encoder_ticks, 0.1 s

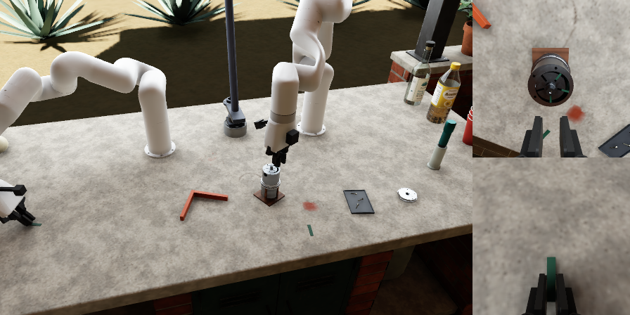R joints 82 -65 -129 77 -17 80 -122, 372 -782 30, 20 56 -80, 94 -34 0, 8. L joints 65 7 -29 116 4 58 -117, 451 35 187, 0 1 -100, -47 88 0, 17. Camera 1367 -335 930, -77 19 -61, 24 97 0
2978,1312,584,2920,1850,2955,665,8,2791,2131,1716,3371,2091,2704,712,17

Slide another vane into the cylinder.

2977,1318,590,2919,1852,2962,668,0,2791,2131,1716,3371,2091,2704,712,17
